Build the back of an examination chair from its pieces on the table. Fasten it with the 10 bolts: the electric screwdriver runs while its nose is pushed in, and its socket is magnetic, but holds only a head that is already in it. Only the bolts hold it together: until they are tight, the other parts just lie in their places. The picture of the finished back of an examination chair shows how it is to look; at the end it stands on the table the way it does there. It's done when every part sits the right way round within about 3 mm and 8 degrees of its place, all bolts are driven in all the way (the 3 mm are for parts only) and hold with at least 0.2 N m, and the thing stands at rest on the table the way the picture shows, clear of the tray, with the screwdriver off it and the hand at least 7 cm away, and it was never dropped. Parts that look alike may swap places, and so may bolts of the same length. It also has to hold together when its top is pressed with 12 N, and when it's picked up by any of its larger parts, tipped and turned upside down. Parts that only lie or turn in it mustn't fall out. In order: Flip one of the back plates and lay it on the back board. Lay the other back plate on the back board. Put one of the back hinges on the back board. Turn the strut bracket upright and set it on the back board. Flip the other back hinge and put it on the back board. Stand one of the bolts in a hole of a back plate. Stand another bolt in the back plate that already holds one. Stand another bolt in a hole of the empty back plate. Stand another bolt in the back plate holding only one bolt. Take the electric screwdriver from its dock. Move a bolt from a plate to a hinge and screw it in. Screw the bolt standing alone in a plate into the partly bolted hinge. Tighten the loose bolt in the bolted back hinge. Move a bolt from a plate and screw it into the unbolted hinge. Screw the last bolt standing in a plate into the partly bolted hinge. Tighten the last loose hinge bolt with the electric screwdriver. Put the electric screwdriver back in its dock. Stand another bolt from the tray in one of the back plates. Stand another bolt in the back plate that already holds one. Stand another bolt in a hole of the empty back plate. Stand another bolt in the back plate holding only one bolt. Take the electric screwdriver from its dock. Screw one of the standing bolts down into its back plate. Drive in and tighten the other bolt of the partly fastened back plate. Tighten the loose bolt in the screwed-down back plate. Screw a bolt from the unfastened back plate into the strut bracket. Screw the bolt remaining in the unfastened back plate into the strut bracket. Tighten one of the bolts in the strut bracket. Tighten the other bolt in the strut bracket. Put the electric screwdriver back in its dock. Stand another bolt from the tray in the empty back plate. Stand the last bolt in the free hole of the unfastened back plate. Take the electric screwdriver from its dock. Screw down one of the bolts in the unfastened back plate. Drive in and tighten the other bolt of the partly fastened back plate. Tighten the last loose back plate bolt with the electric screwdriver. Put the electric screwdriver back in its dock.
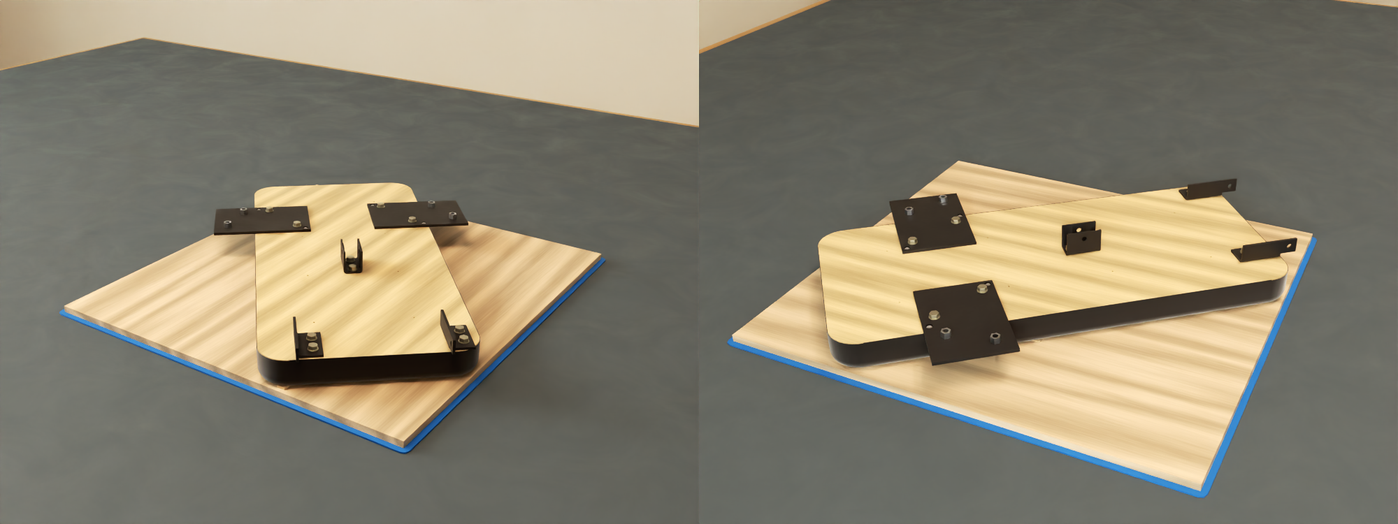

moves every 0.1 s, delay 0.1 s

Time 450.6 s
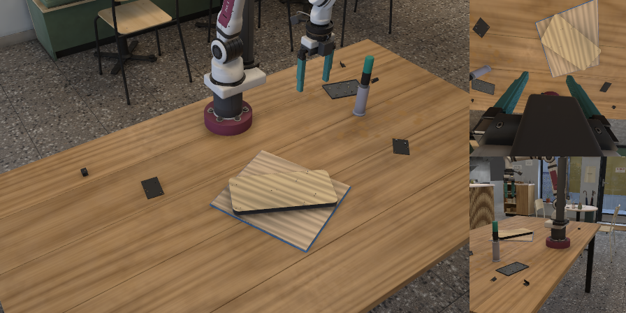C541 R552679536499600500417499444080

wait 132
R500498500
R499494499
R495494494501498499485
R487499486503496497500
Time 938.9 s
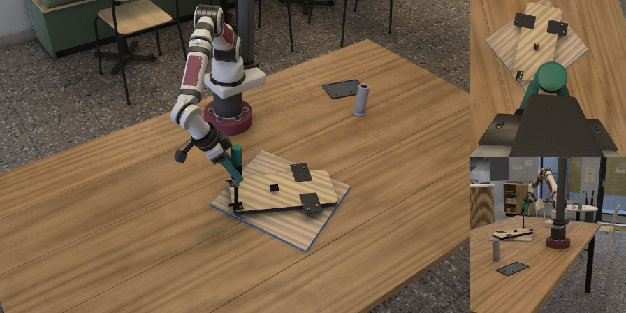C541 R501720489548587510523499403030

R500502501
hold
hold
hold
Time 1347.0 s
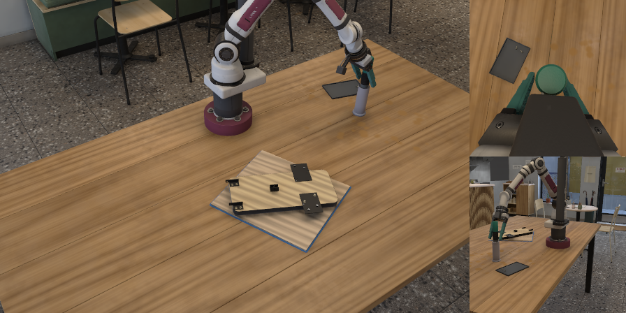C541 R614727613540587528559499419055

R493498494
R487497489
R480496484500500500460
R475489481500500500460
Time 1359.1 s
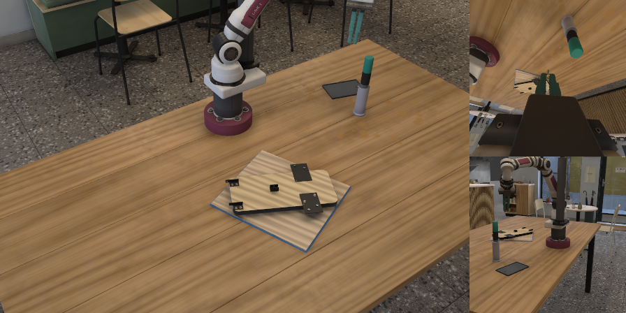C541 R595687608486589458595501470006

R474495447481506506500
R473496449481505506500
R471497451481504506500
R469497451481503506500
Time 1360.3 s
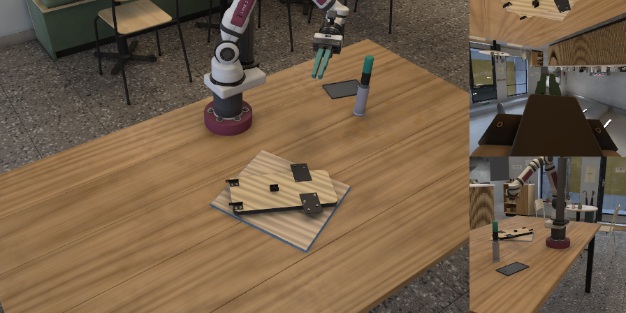C541 R557678546470529409594493466006

R488505456489489504500
R498522463492490503500
R506540473496492502500
R509550481498495501500
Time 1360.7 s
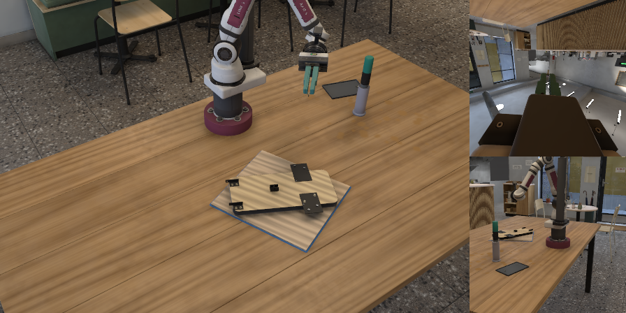C541 R551680527482511402598495482006

R507554487500496501500
R505554491
R503554493502498500500
R500554495502498500500
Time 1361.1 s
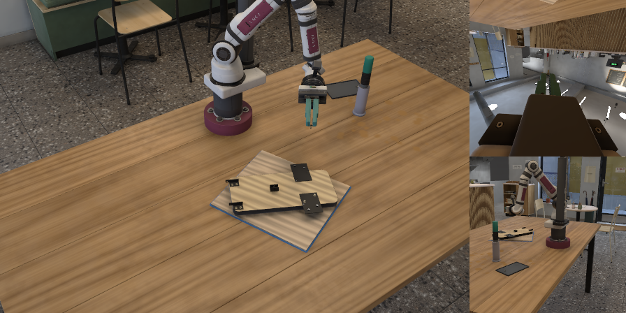C541 R554700521488508401599496487006

R498553498503498499500
R495551501504498499500
R492549502504498500500
R491543502503499500500
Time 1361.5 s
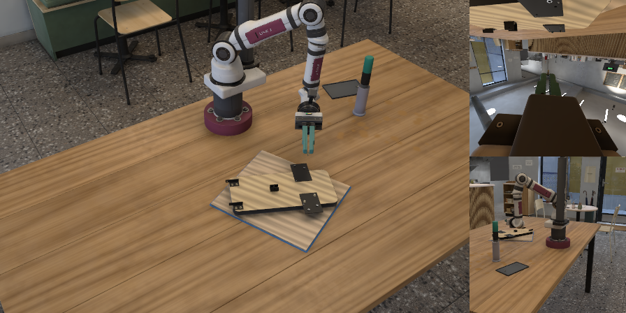C541 R553726520490511401599495490006

R490536502503499499500
R492527501
R495519500
R498511500
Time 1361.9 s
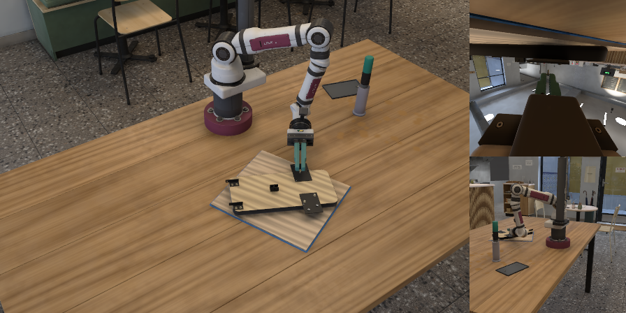C541 R549742521492514401600495491006

hold
hold
R500500500
hold
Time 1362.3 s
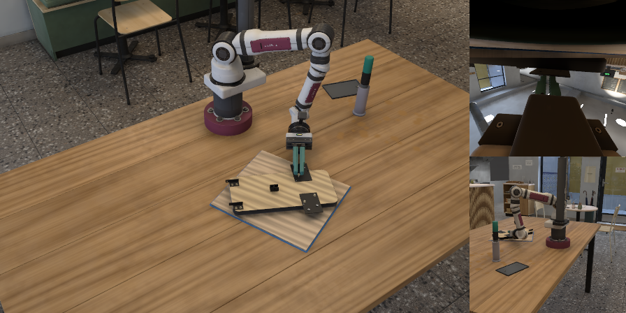C541 R549745521492514401599495491006

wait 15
R500501499
R499502498
R498502498
R499501498
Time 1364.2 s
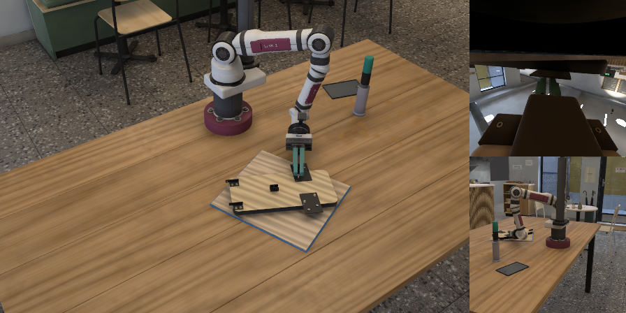C541 R548746520492514401599495491006

R500501499501501500500
hold
R500500500500500500500
hold
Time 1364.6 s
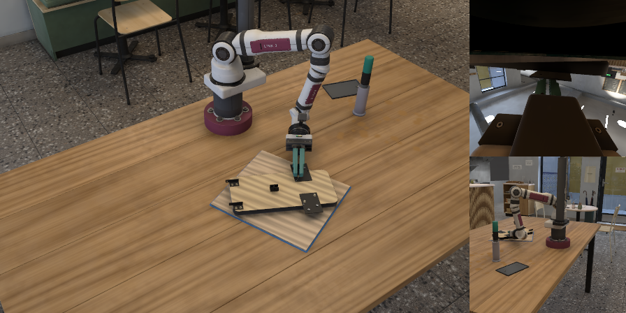C541 R548746520491515402599495490006

hold
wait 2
R499501500
R499502499
R499503499
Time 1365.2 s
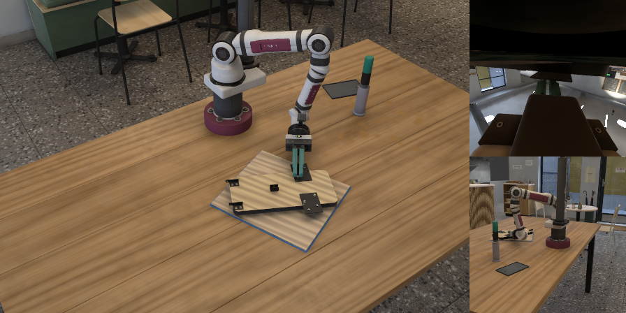C541 R548746520491515401599495491006

R499504500
hold
hold
hold
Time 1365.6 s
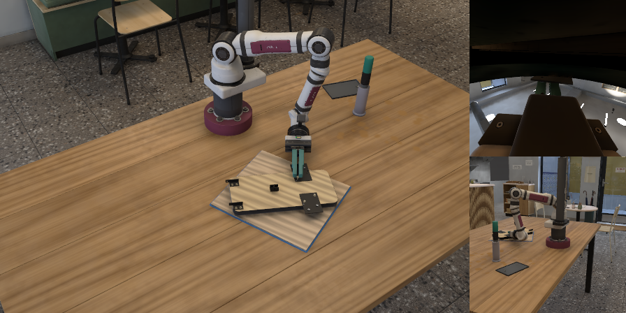C541 R548746519491513401599495491006

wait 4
R499503500
R499501499
R499499499
R499499500
R500500501
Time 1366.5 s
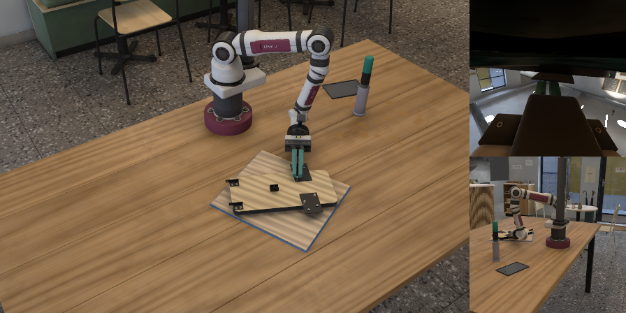C541 R548746519491515401599495491006

R500501501
R500502501
R500503501
R500504500
